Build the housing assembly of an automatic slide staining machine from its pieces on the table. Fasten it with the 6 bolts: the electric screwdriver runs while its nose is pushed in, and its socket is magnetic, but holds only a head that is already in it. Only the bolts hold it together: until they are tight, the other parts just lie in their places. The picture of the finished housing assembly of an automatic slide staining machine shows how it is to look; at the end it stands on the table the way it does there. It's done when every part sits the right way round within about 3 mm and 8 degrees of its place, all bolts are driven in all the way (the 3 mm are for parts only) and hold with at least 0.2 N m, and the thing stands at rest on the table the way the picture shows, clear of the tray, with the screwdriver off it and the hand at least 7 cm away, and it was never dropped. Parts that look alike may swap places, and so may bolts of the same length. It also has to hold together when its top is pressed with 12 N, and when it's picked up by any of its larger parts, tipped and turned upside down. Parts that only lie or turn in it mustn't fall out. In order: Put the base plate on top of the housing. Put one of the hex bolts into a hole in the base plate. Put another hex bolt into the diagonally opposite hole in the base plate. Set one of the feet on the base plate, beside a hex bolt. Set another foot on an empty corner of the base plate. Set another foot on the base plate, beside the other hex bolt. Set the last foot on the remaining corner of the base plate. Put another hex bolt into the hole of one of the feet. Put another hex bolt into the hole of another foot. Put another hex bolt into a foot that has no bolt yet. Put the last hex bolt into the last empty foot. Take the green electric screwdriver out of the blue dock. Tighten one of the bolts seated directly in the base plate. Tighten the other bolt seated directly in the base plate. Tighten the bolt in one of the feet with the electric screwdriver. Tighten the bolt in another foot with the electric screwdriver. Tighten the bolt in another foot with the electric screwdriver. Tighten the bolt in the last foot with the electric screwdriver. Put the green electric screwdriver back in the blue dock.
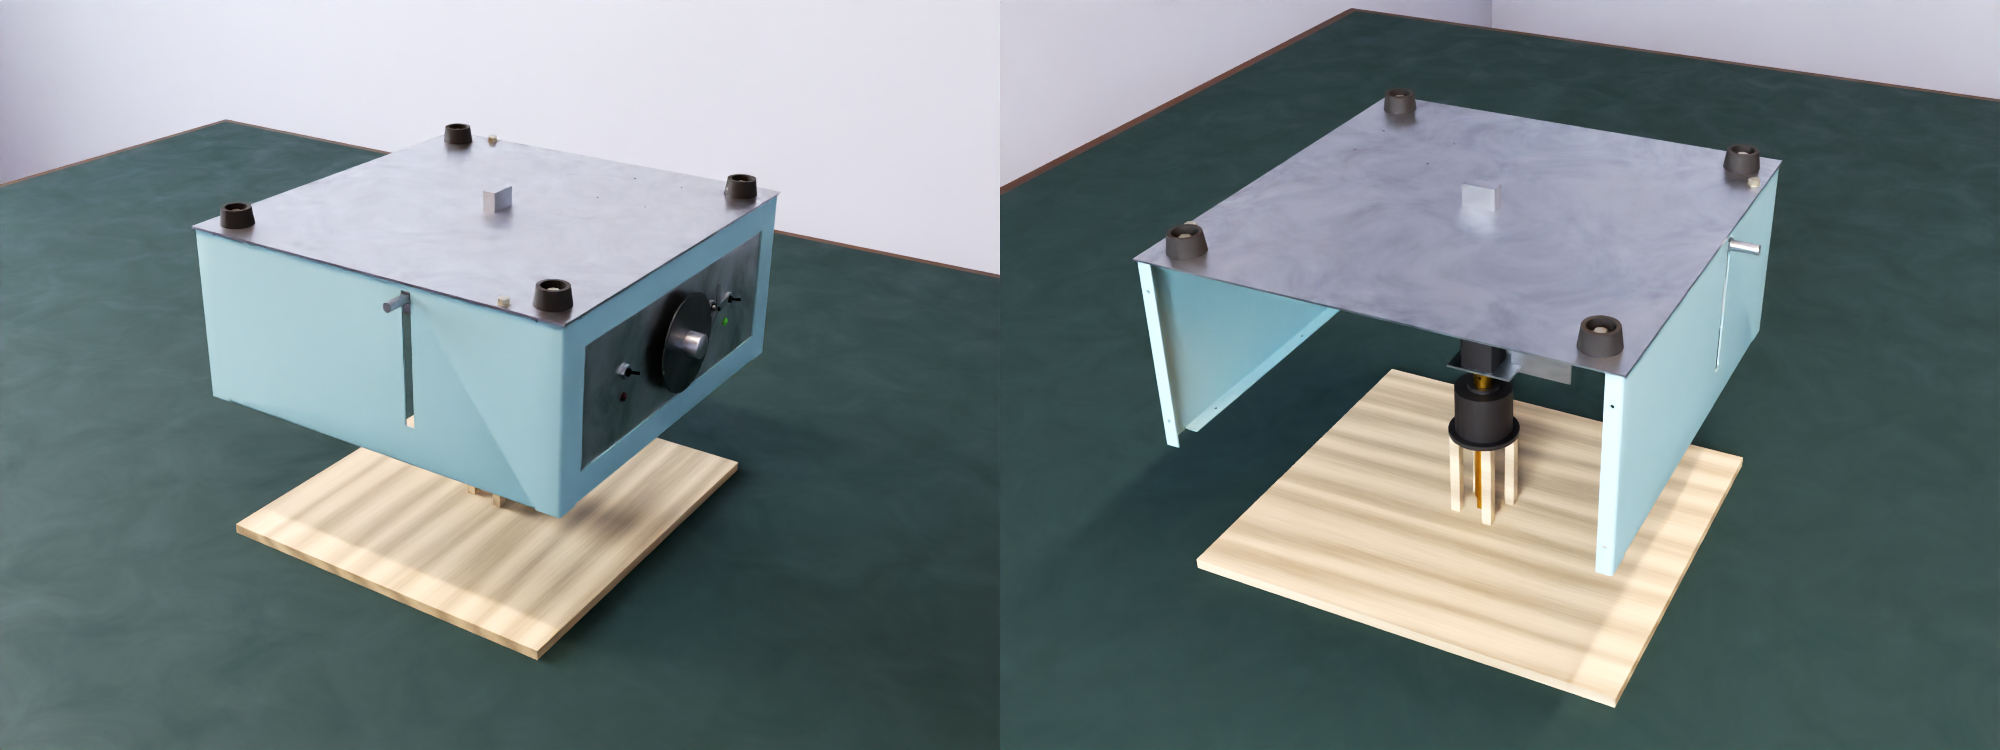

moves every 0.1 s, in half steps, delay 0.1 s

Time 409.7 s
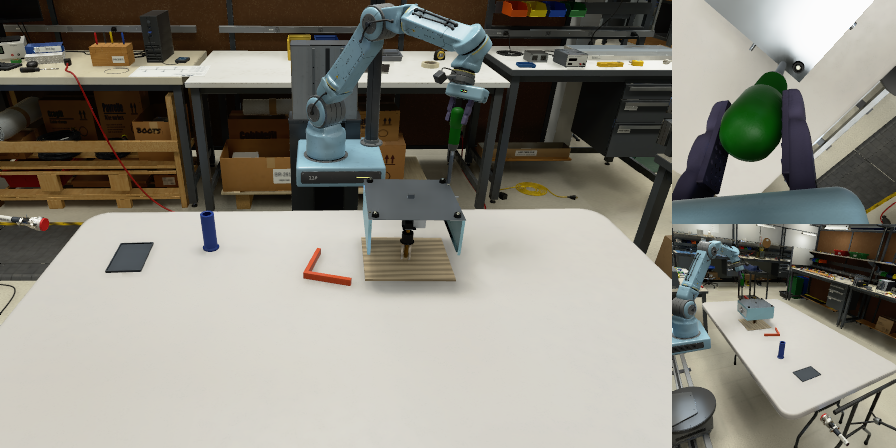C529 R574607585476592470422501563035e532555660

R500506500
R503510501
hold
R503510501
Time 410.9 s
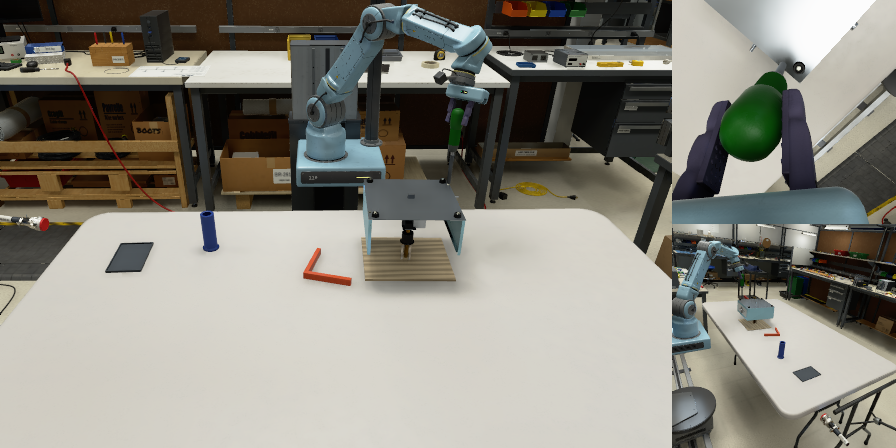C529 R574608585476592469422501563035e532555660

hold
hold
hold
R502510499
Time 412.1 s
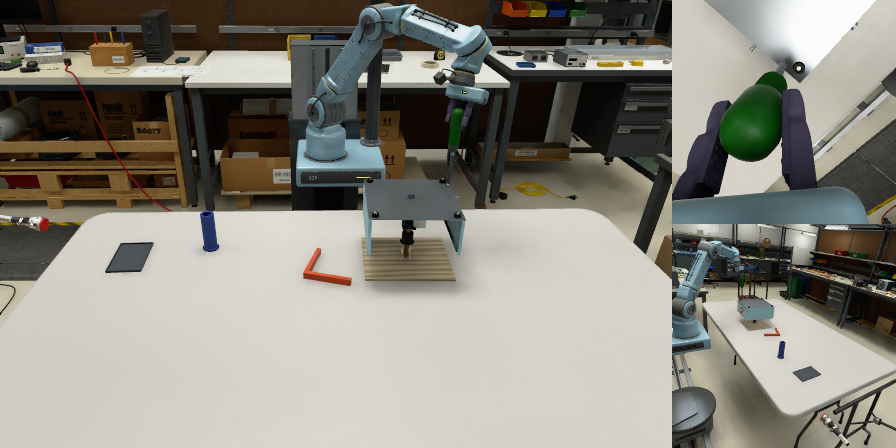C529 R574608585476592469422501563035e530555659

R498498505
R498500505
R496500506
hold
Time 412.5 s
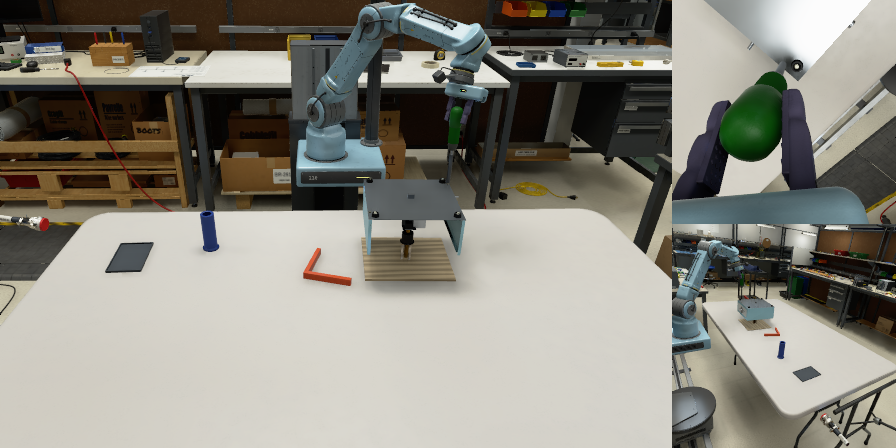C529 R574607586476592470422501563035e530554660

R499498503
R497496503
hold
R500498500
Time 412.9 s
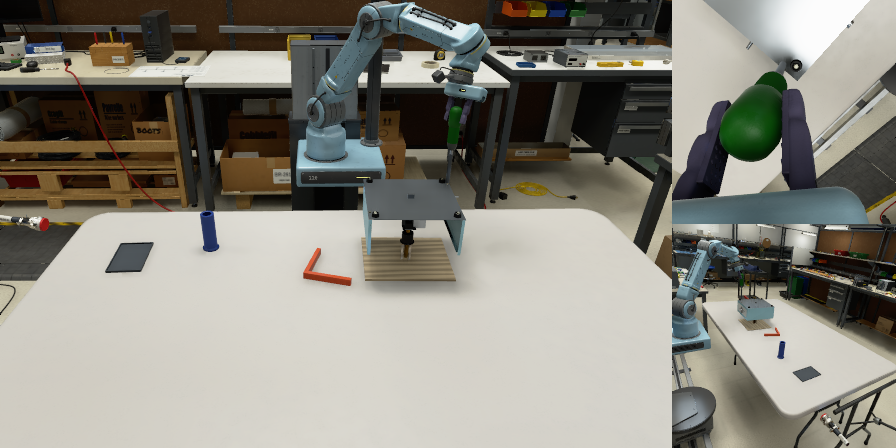C529 R574607586476592470422501563035e529554660

R503500497
R502500495
R501502497
R501500497
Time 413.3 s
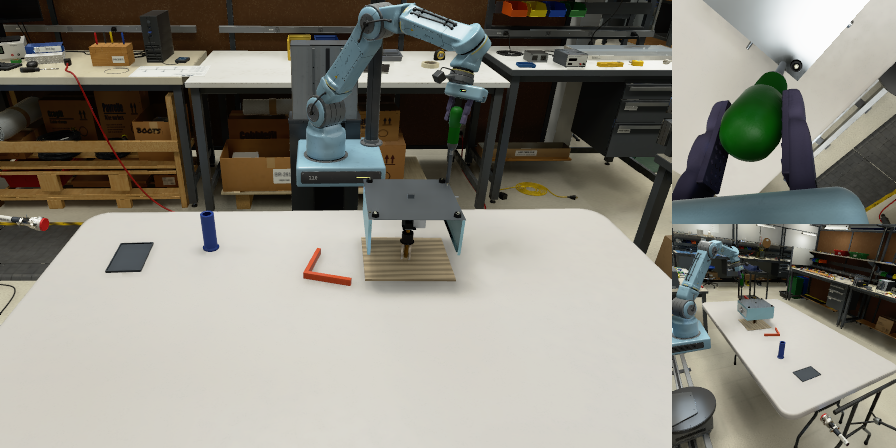C529 R574607586476592470422500563035e530555660

hold
hold
R500500500
hold
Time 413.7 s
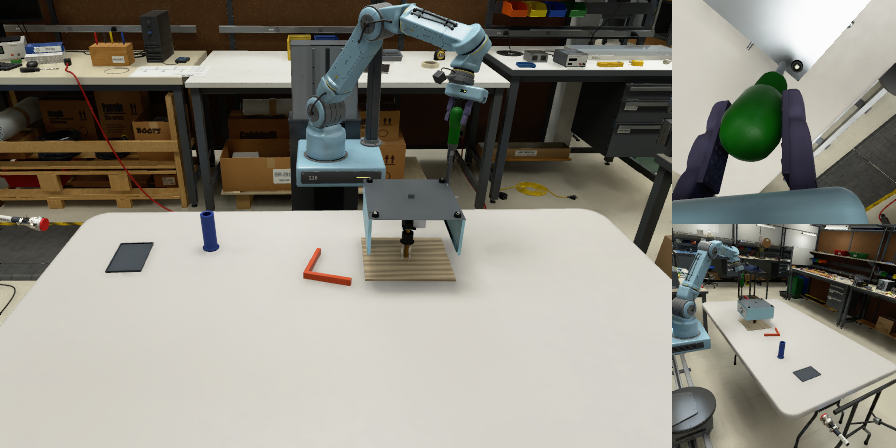C529 R574607585476592470422500563035e530555659

hold
hold
hold
hold
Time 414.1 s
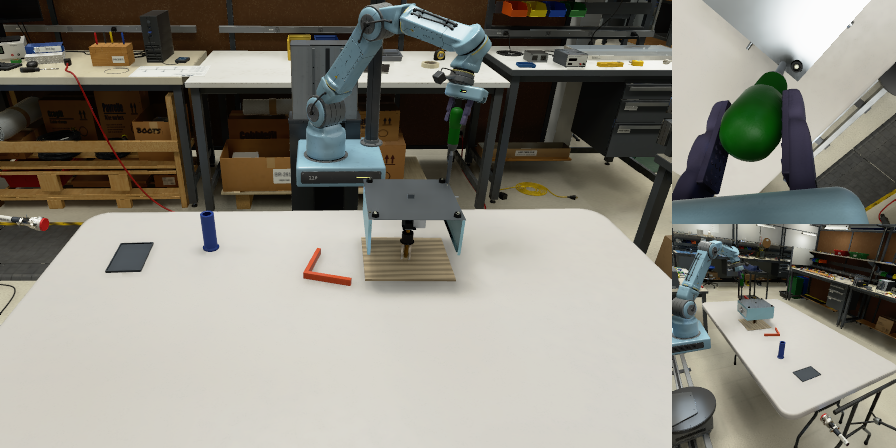C529 R574608585476592471422500563035e530555659

hold
hold
hold
R500500500
R500506500
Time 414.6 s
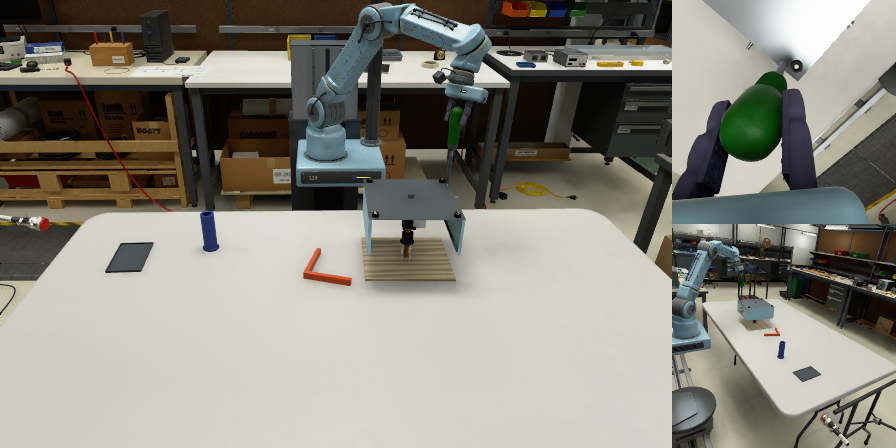C529 R574608585476592470422500563035e530555659

R502510499
R501512497
hold
hold
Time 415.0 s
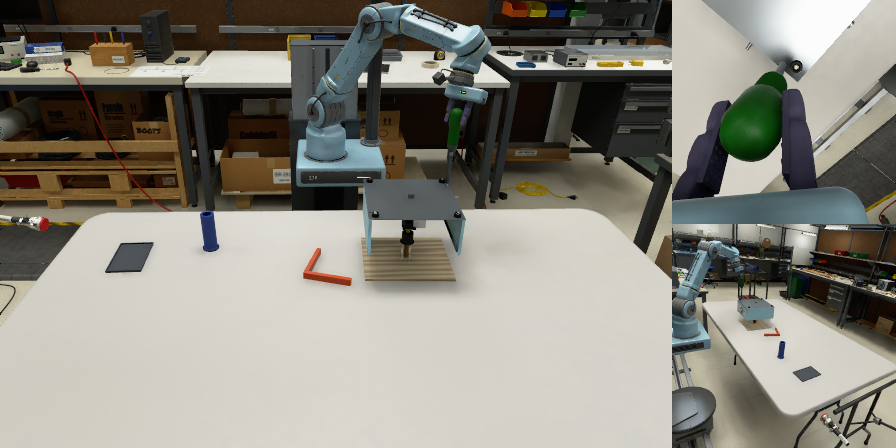C529 R574608586476592470422500563035e530555659

R503508497
hold
hold
R502508499
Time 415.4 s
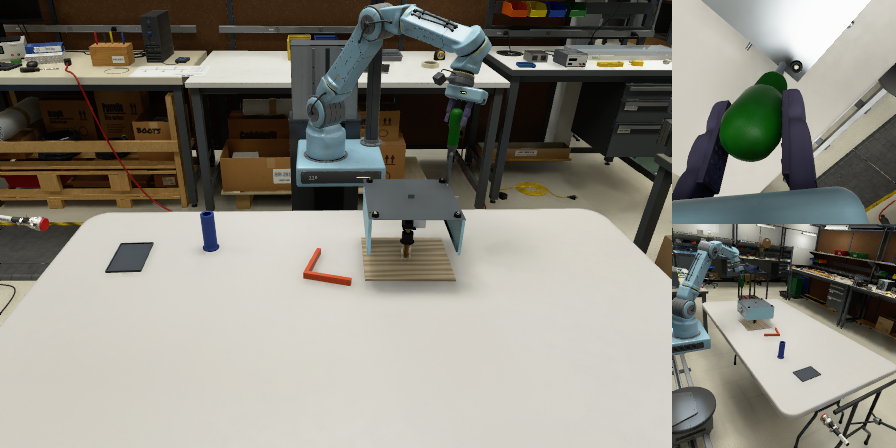C529 R574608585476592470422500563035e530555659

R500508500
R499508498
hold
hold
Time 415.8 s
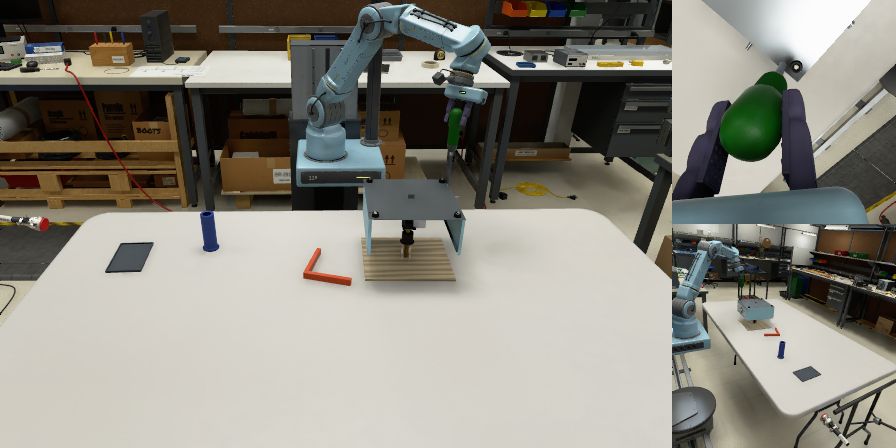C529 R574608586476592470422500563035e530555659

R503508497
hold
R501510497
hold
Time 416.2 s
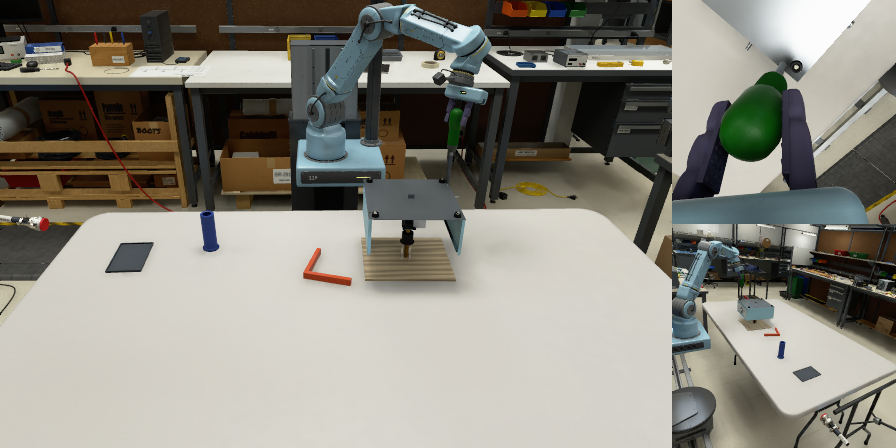C529 R574609586476592470422500563035e530555659

R501508497
hold
hold
hold
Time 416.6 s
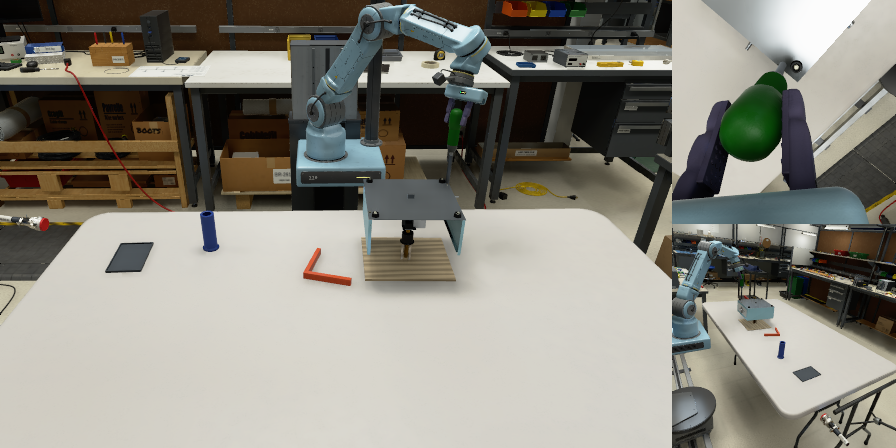C529 R574609586476592470422500563035e530555659

hold
hold
hold
hold
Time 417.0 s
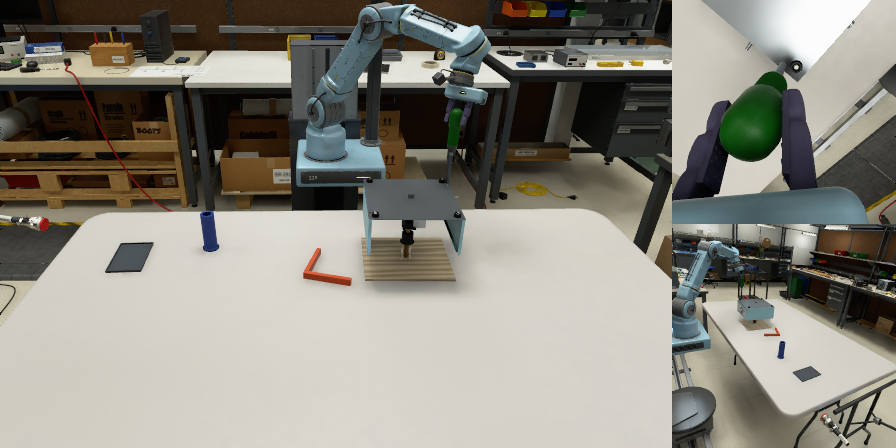C529 R574609586476592470422500563035e530555659

R501510497
hold
hold
hold
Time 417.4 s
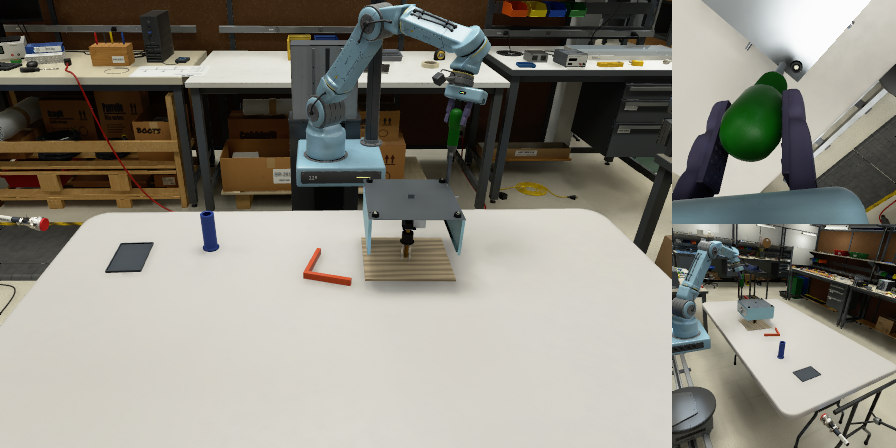C529 R574609586476592470422500563035e530555659

hold
hold
hold
R501508497
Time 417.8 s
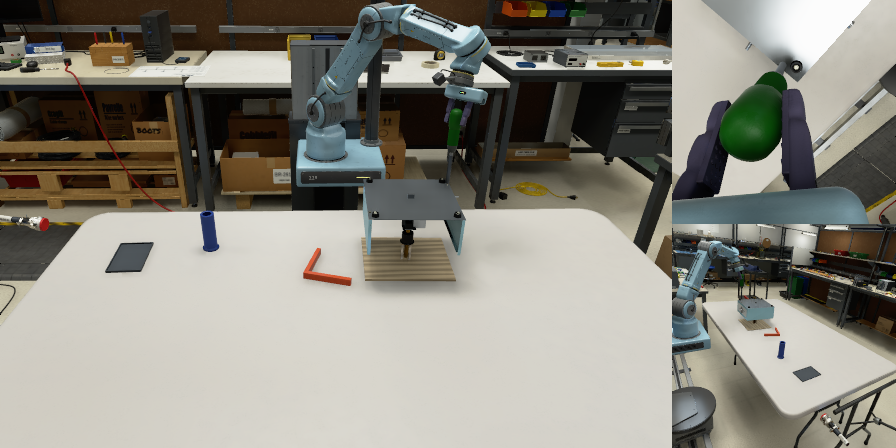C529 R574609586476592470422500563035e530555659

R503500497
R503492497
R504494494
R503498492
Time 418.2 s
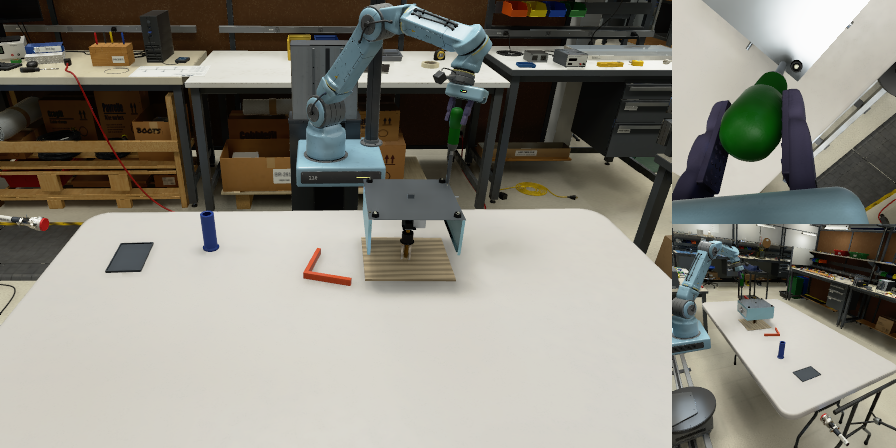C529 R574608585475592471422499563035e531556659

R504498494
R504498494
R505498496
hold
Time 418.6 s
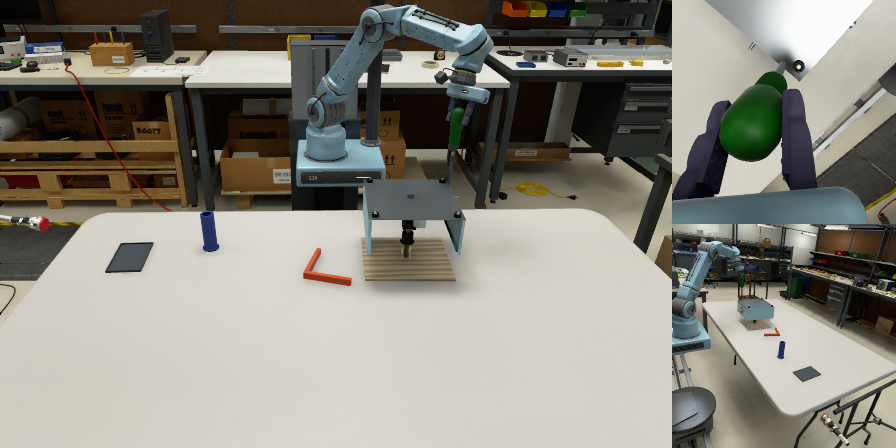C529 R575607584475593471422499563035e532556658

hold
hold
R500498500
R499498503
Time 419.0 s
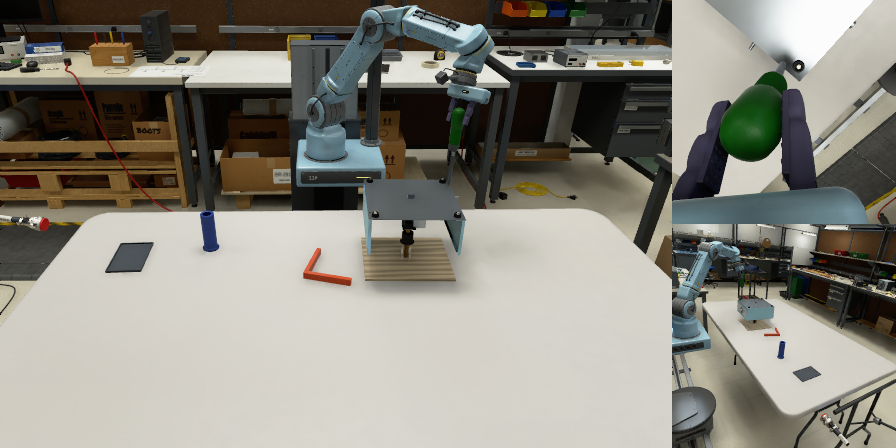C529 R575608584475592471422499563035e532556658

R499500503
R498500501
R500500500
hold
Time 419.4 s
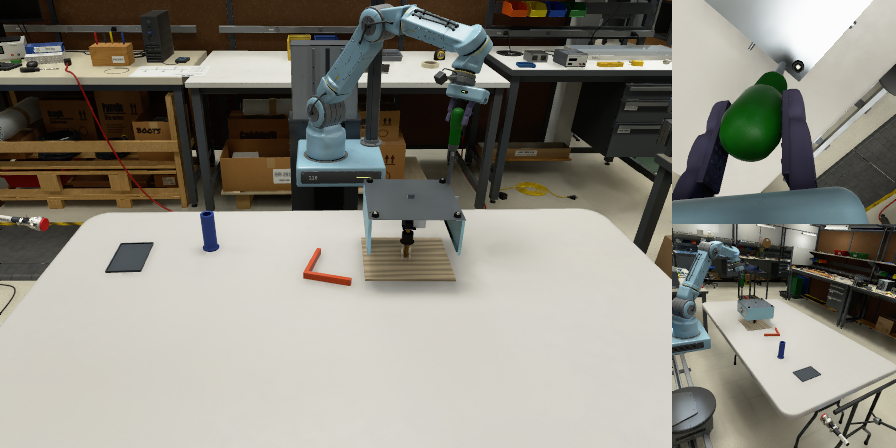C529 R575608585476592471422500563035e531556659

hold
hold
hold
hold
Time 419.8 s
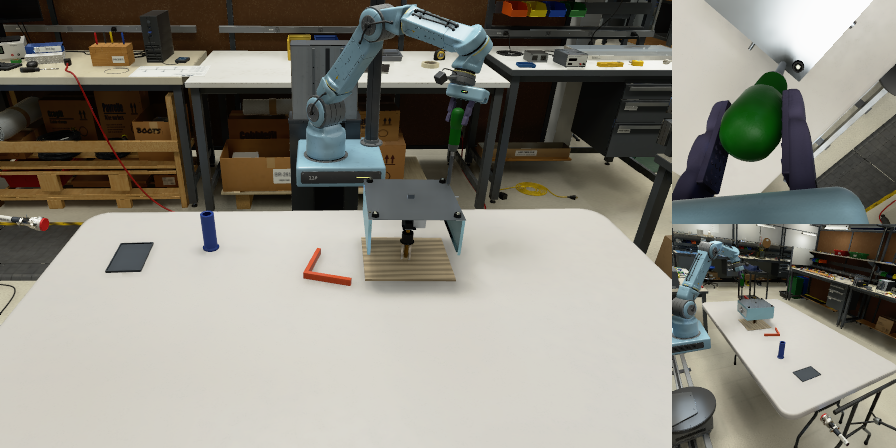C529 R575608585476592470422500563035e531556659

hold
hold
hold
hold
hold
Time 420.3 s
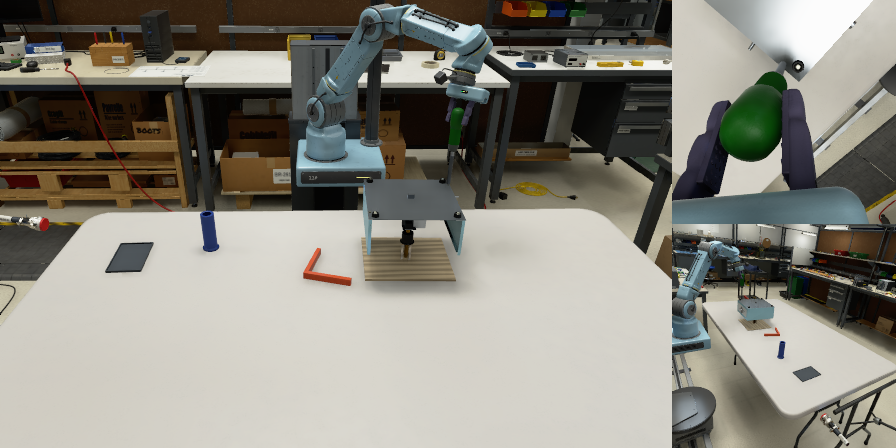C529 R575608585476592470422500563035e531556659

hold
R500504500
R501508497
R503512497
hold
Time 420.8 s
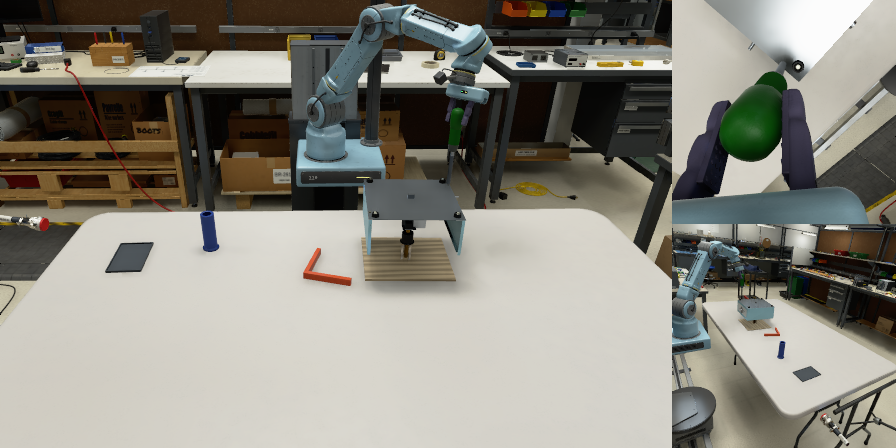C529 R575608585476592470422500563035e531556658

R503508497
hold
hold
hold
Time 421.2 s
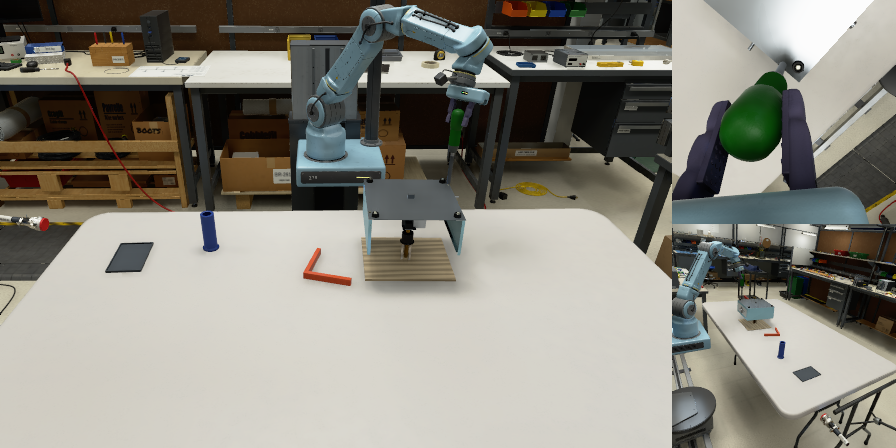C529 R575609585475592471422499563035e531556658

R502508499
R502510499
R501508497
R500508496
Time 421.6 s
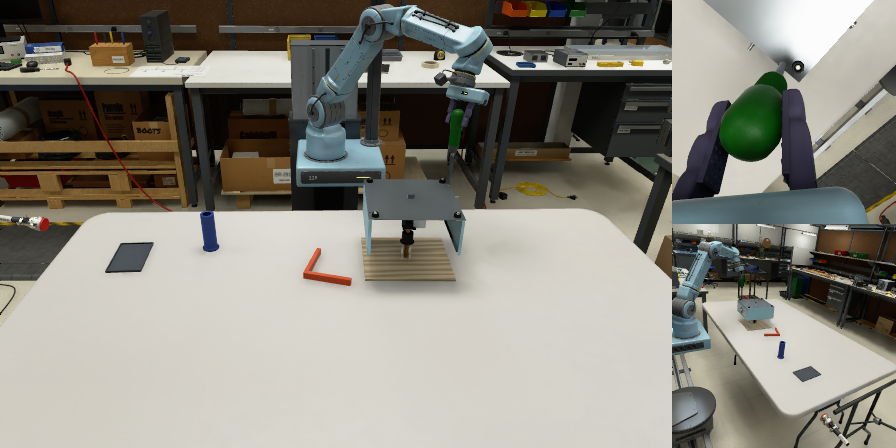C529 R575609585475592470422500563035e531556658

hold
hold
R503508497
hold
